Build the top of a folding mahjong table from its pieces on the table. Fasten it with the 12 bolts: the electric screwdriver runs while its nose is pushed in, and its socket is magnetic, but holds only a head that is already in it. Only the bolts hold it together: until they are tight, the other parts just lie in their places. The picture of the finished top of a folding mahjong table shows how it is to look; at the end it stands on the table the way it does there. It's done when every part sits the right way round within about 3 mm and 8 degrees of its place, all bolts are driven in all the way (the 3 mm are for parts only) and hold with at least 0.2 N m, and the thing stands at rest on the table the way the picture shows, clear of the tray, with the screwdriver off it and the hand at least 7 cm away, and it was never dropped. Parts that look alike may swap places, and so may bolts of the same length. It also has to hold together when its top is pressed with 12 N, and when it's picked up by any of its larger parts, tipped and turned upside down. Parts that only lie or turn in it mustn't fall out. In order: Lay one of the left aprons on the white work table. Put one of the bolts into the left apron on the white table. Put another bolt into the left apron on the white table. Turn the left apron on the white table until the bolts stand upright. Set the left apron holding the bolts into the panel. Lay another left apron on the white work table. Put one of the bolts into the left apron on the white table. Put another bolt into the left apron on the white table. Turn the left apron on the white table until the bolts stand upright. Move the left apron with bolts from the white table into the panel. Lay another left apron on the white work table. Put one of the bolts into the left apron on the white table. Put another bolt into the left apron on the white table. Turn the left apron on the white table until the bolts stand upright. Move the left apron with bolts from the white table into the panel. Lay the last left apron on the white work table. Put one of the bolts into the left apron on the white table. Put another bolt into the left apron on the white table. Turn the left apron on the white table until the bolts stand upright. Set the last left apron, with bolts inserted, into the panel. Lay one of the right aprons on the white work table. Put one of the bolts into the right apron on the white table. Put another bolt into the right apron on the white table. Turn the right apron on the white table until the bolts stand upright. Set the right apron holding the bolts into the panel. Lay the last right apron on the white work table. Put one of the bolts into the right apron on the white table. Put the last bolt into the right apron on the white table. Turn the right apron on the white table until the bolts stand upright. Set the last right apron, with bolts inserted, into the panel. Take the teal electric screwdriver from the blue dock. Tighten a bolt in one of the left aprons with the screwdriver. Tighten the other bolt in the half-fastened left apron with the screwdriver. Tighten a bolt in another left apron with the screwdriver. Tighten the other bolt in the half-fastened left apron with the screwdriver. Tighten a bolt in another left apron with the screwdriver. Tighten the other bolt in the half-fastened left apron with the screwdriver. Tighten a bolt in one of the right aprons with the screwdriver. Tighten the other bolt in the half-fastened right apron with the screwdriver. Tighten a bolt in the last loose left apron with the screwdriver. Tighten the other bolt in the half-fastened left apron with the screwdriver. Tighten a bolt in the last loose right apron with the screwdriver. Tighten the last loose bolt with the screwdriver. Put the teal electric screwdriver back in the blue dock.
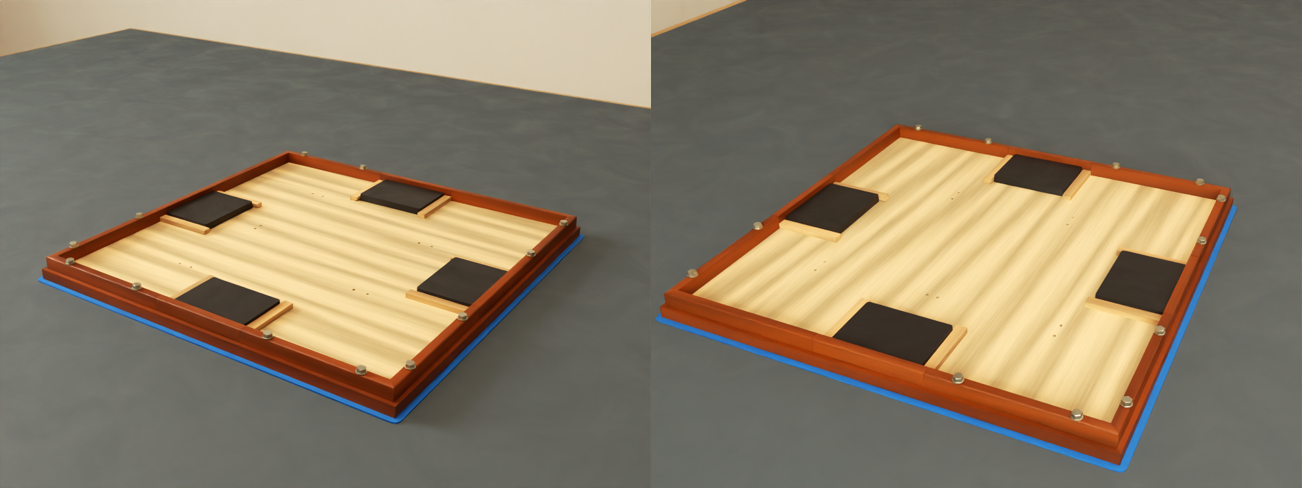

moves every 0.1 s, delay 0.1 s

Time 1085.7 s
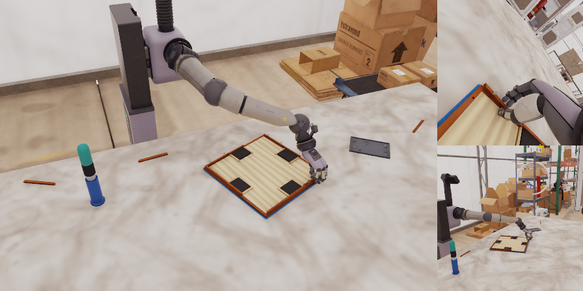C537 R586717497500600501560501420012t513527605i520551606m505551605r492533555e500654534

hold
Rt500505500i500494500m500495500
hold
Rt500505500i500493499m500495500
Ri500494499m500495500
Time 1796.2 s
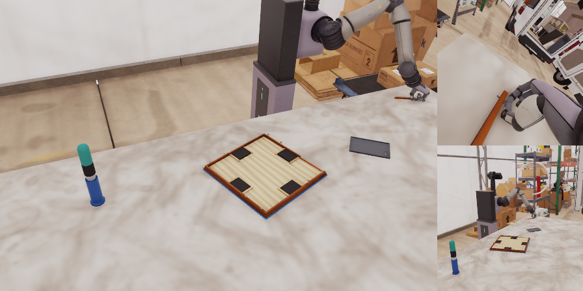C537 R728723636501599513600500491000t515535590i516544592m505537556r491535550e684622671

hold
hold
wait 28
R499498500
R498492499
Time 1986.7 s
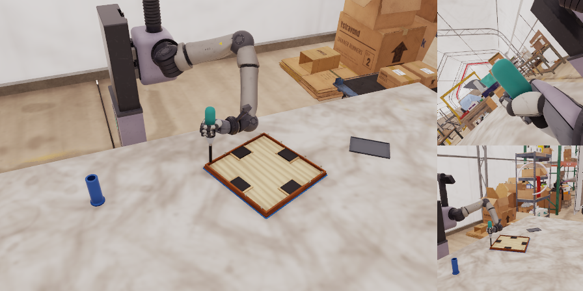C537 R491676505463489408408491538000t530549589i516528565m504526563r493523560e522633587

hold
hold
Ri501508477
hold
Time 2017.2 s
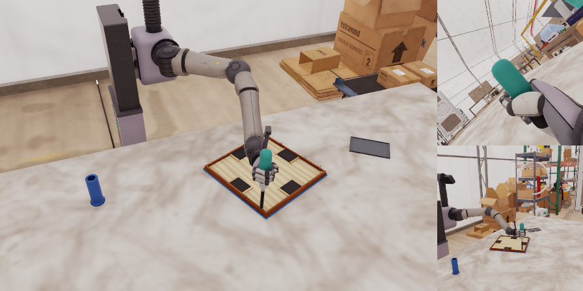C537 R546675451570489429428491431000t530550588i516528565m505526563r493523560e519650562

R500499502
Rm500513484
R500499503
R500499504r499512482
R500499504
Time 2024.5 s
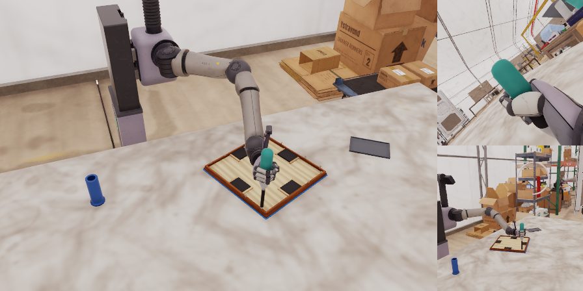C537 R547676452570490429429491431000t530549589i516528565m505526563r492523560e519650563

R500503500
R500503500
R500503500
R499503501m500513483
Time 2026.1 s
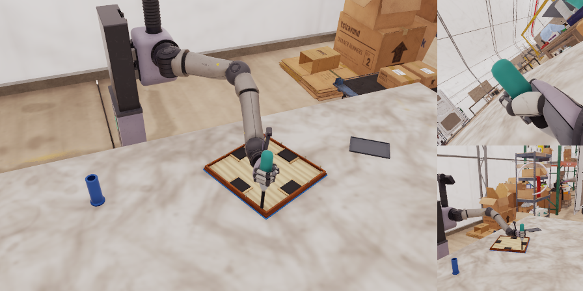C537 R547678452570490429429491431000t530549589i516528565m505526563r493523560e519651562

Rr498512482
hold
hold
Rm499513484
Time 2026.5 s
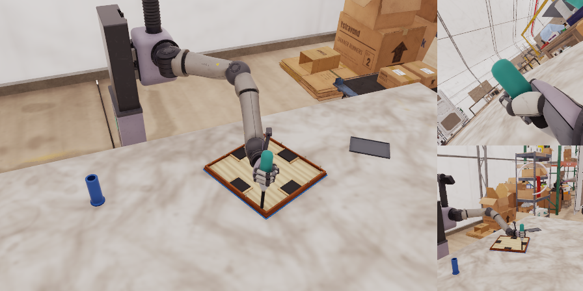C537 R547678452570490429429491431000t530549589i516528565m505526563r493523560e519651562

R499504500
hold
Rr499512482
R499504501
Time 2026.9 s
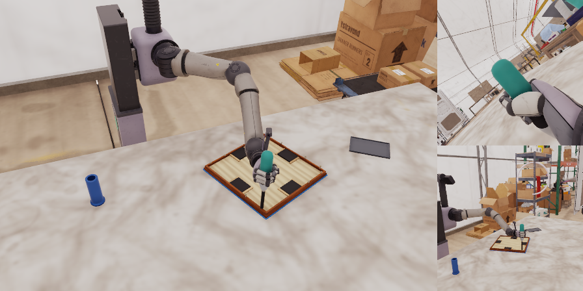C537 R547678452570490429429491431000t530549589i516528565m504526563r493523560e519652562

hold
R500504501
Rm500513484
hold
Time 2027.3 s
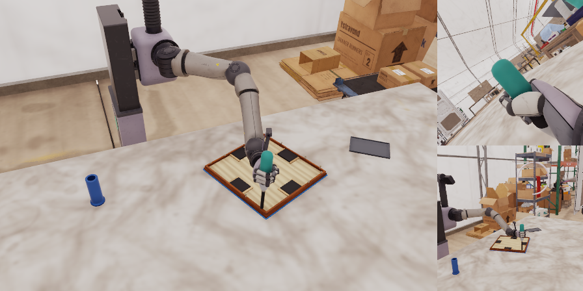C537 R547678452570490429429491431000t530549589i516528565m504526563r493523560e519652562

R499504501
hold
R499504501m501513483
hold
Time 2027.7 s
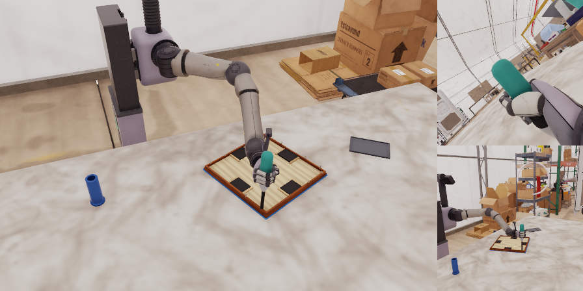C537 R547678452570490429429491431000t530549589i516528565m504526563r493523560e519652562

Ri500508477
R499504500
hold
hold
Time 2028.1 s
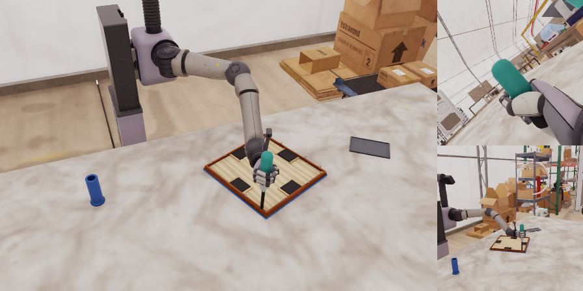C537 R547678452570490429429491431000t530549589i516528565m505526563r493523560e519652562

R499504501
hold
R500504501m500513484
hold
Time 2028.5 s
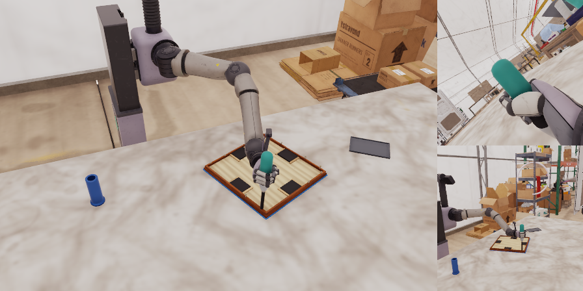C537 R547679452570490429429491431000t530549589i516528565m505526563r493523560e519652562

hold
R499504501
Rm499513483
hold
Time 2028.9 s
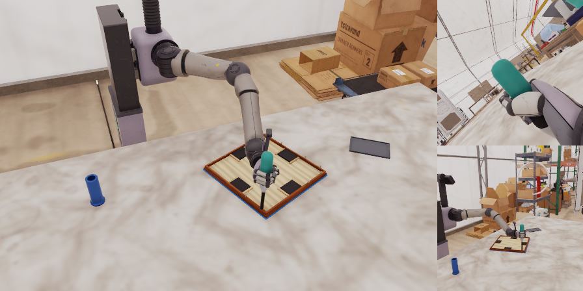C537 R547679452570490429429491431000t530549589i516528565m505526563r493523560e519652562

hold
hold
hold
R499504500
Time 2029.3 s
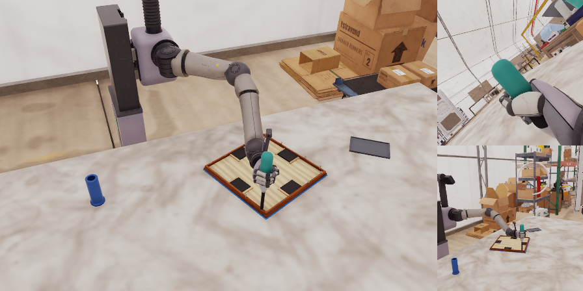C537 R547679452570490429429491431000t530549589i516528565m504526563r493523559e519652562

Rm500513484
hold
hold
R499505501
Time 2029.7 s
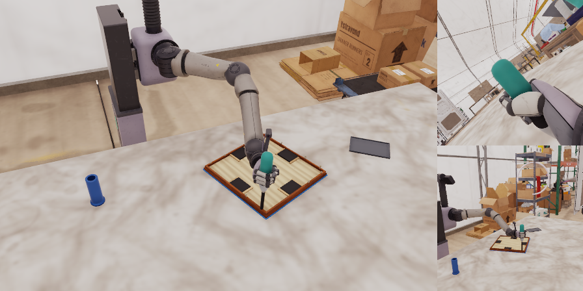C537 R547679452570490429429491430000t530549589i516528565m504526563r493523560e519652562

Ri501508477
Rm501513484
hold
hold
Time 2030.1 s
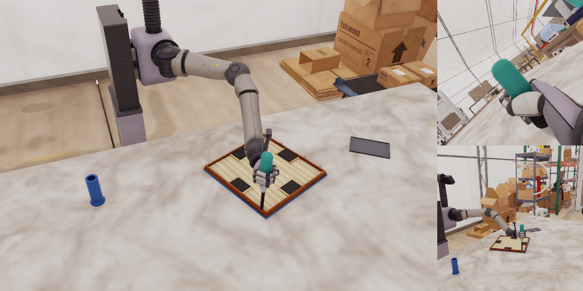C537 R547679452570490429429491430000t530549589i516528565m505526563r493523560e519652562

hold
Rr499512482
R500503501e494490490
R499500501
R499497501m500513483
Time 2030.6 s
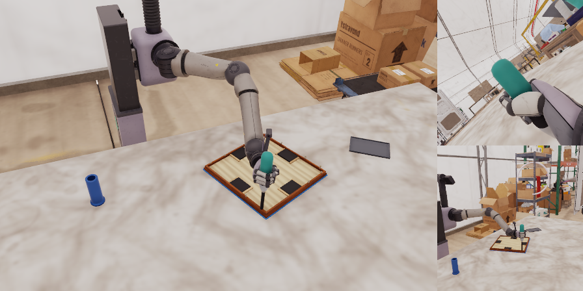C537 R547679452570490429429491431000t530549589i516528565m505526563r493523560e517649560

R499496501
R499495502
R499494502
R499492502m499513484
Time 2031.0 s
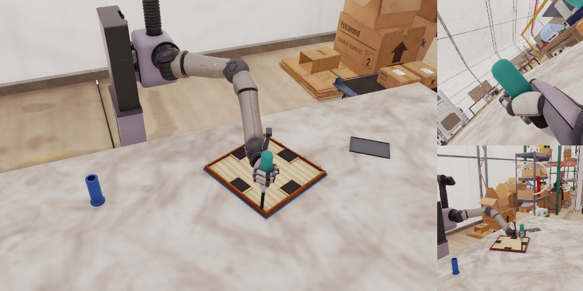C537 R547678452570490429429491431000t530549589i516528565m505526563r493523560e517648560

hold
hold
hold
hold
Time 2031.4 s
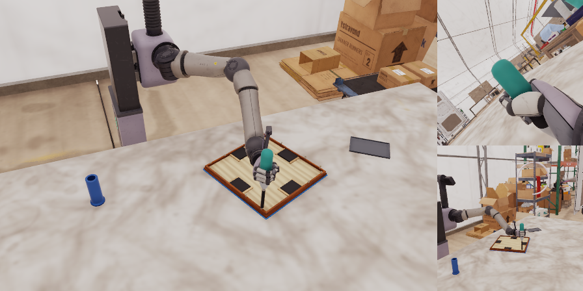C537 R547676452570489429428491431000t530549589i516528565m504526563r493523559e517647561

Ri500508477
hold
Rm501513483
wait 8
Rm500513484
hold
Ri501508477r499512483
hold
hold
hold
hold
hold
hold
R496497504500501500500
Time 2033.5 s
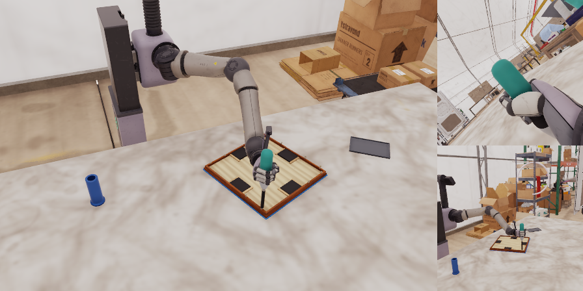C537 R547676452570489429428491431000t530549589i516528565m505526563r493523560e517647561

R492496508500503500500
R484494515500507501500
R476493522501511501500
R472492526501513500500
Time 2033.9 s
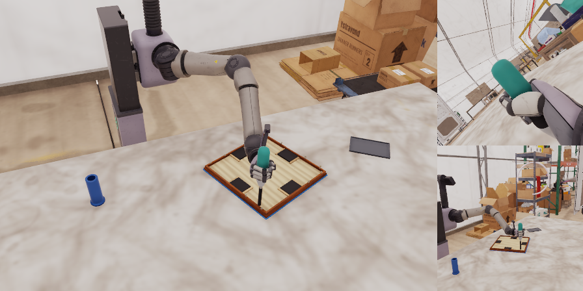C537 R542676456565489425424491436000t530549589i516528565m505526563r493523560e518644565

R472492525500513500500
R478493520500510500500
R485494514500507500500
R491496508
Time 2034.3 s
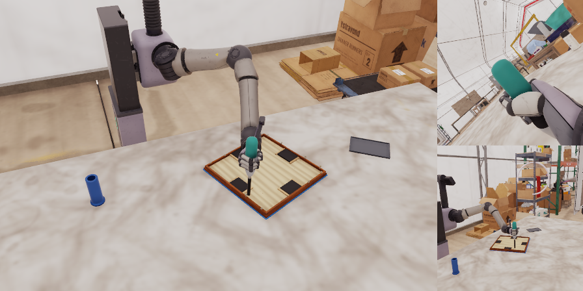C537 R534674462556489418417491445000t530549589i516528565m505526563r493523560e519639570

R495497504500502500500
hold
hold
hold
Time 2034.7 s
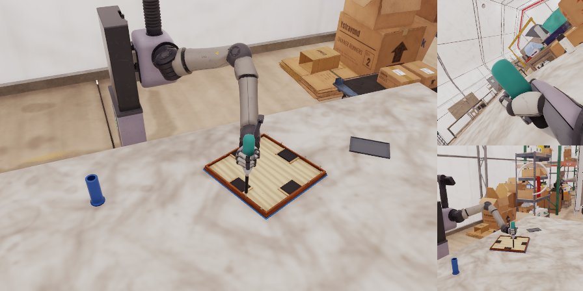C537 R532673464553489416415491447000t530549589i516528565m505526563r493523560e519638571

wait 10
Rt498512493
hold
hold
hold
hold
hold
hold
hold
hold
R500499501
R500501501i500508477
R499503501
R499504501
R499503501
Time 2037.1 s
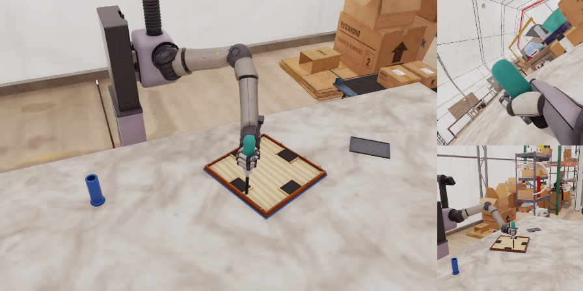C537 R533674464553489416415491447000t530549589i516528565m505526563r493523560e520639571

hold
R499500501
hold
hold
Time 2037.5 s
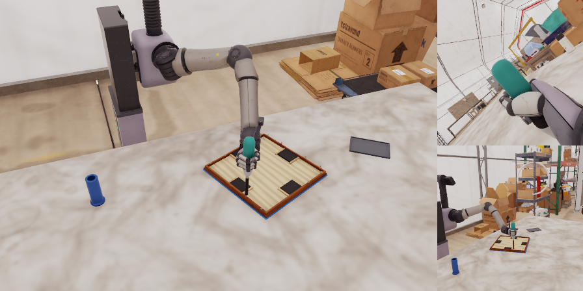C537 R533676464553489416415491447000t530549589i516528565m505526563r493523560e520639570

R499499501
hold
hold
Ri501508477
hold
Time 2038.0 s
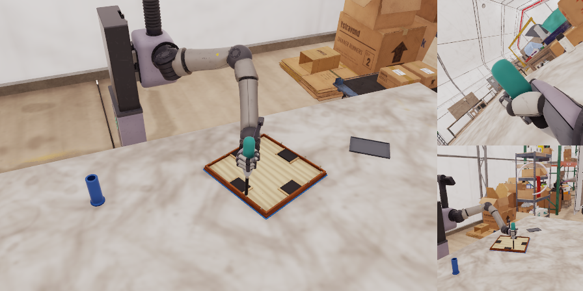C537 R533676464553489416416491447000t530549589i516528565m505526563r493523560e520639570

hold
hold
R499499502
hold
R498499502
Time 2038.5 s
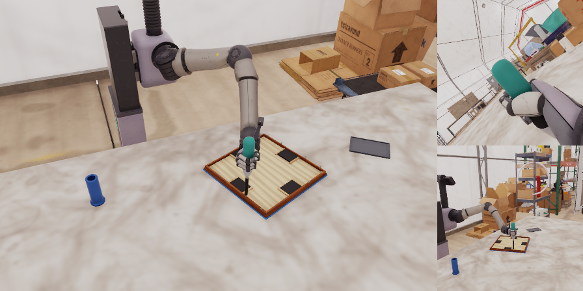C537 R533676464553489416416491447000t530549589i516528565m505526563r493523560e520639570

R498499502
Rm499513484
hold
Rr499512482
R499500501
R500502501
R500503500m500513484
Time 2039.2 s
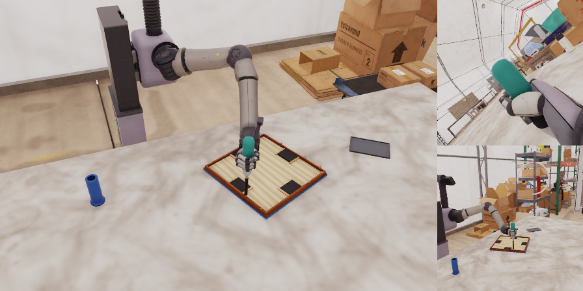C537 R532676464553489416415491447000t530549589i516528565m504526563r493523560e520640570

R500503500
R500503500
hold
Rm501513483
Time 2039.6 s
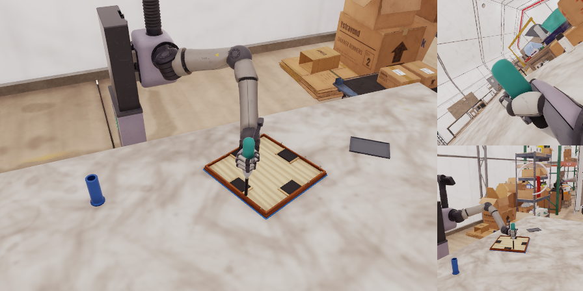C537 R532676464553489416415491447000t530549589i516528565m504526563r493523560e520640570

R500499501
R500498501t499511493
R500497500
hold
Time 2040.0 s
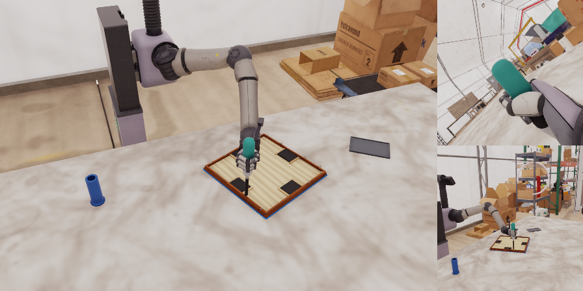C537 R533676464553489416415491447000t530549588i516528565m505526563r493523560e520640570

hold
R500498501
hold
hold
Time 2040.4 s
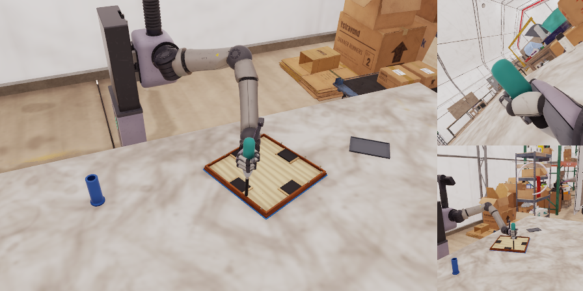C537 R533676463553489416415491447000t530550588i516528565m505526563r493523560e520640570

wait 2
Rm500513484
hold
Rt498511494
hold
Ri500508477
R499501501
R500502501m499513484
R499504501
hold
R499504500
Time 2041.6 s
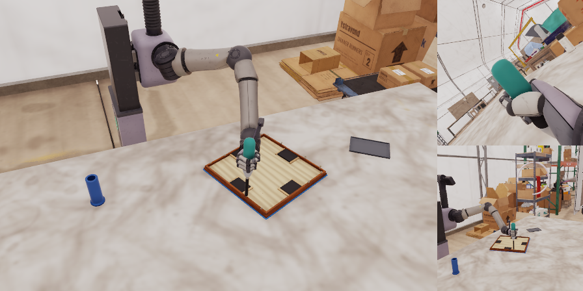C537 R533677464554489416416491447000t530549588i516528565m504526563r493523560e520640570

hold
R500504500
Rm500513483
hold
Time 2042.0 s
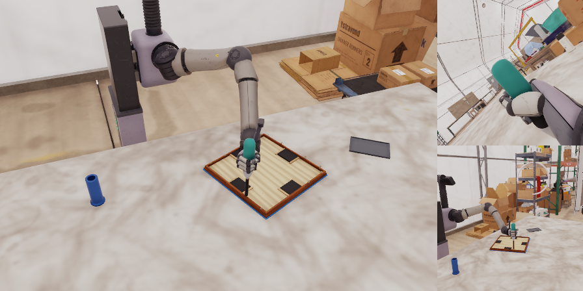C537 R533677463554490416416491447000t530549588i516528565m504526563r493523560e520641569

R499503501
R499504501m501513484
hold
hold
